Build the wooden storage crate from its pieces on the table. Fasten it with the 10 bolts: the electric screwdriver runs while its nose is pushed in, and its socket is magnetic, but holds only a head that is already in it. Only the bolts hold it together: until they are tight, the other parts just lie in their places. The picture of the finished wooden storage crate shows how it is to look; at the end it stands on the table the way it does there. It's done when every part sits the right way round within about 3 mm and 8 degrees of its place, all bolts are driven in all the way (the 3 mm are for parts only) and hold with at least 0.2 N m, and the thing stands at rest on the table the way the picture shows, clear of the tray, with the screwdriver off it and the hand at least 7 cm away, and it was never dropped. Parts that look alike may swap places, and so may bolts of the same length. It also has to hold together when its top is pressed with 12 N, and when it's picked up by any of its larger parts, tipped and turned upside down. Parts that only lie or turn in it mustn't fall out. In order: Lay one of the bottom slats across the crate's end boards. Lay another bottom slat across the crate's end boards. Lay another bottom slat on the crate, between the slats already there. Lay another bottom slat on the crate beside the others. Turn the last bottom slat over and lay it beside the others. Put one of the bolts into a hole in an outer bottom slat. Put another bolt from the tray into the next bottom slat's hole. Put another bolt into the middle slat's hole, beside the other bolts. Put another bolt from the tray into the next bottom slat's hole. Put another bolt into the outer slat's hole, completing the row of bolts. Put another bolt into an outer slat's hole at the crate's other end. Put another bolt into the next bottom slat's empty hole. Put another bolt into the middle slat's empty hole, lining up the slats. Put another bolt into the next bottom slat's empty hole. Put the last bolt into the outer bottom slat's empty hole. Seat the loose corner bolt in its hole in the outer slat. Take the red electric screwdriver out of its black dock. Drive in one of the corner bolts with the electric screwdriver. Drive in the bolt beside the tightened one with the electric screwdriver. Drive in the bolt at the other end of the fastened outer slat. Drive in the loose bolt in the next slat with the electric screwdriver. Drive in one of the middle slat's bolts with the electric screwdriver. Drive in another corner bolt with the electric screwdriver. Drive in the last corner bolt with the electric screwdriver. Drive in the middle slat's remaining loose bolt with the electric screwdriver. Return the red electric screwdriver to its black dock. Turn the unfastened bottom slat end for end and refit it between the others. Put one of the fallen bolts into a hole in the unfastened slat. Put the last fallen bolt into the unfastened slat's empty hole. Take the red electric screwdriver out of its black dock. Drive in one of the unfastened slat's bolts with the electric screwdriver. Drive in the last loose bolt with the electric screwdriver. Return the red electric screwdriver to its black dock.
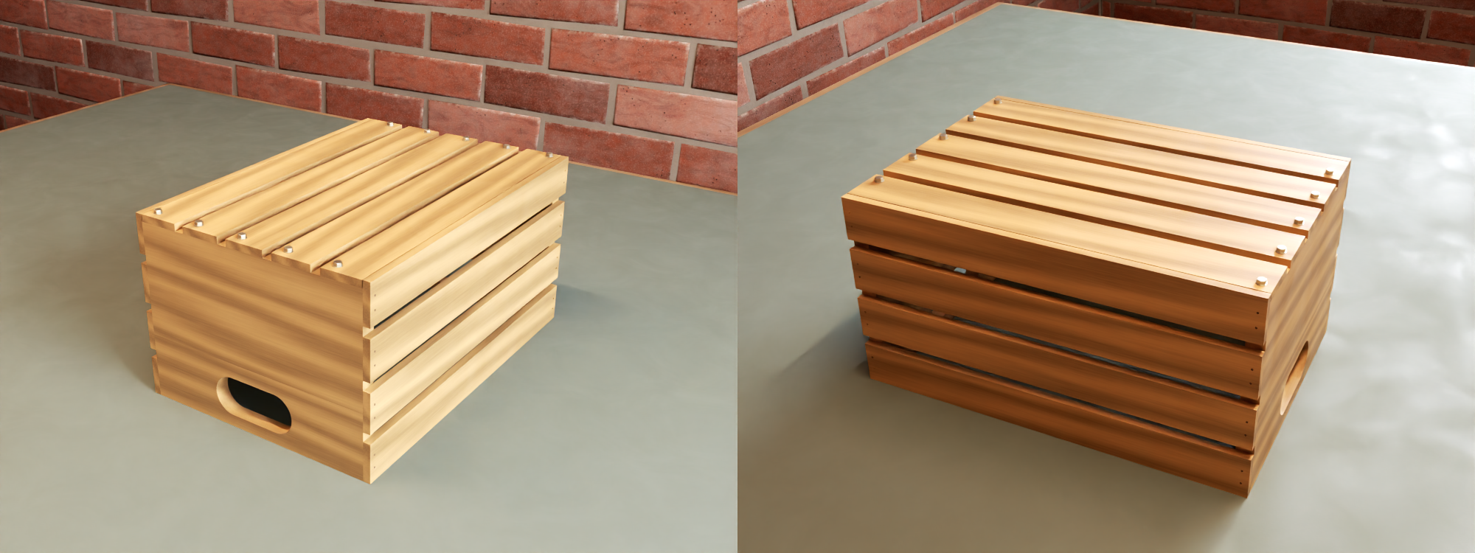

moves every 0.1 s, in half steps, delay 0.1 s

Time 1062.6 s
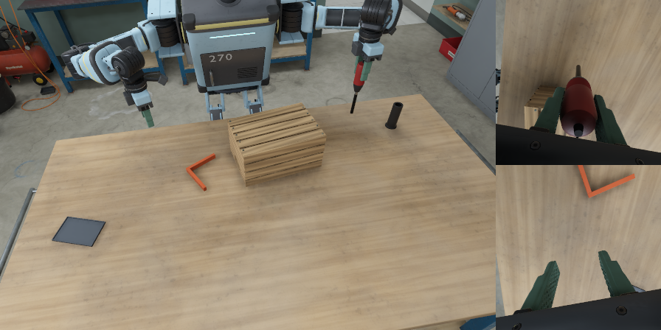C546 R410669468499600501548502412052e349636511 L589652493500600501520501402036e621631557

L408486456500514500500e470456435
Re500496500 L410488456500514502500e467448441
L416490457498512502500e464446448
L434494467500508500500
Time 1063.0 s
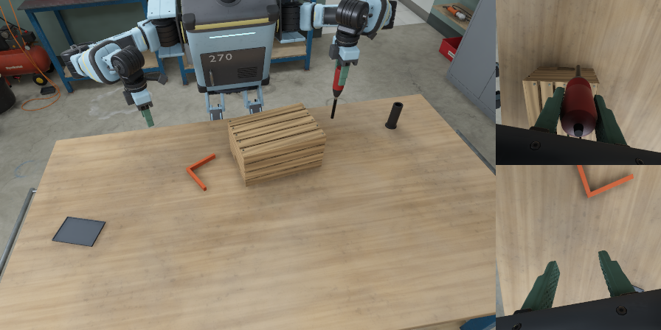C546 R410668468500600501548501412052e349636511 L571649485499600501511501401036e614621542

L453490477498506500500
L472502487500504500500e486490482
hold
hold
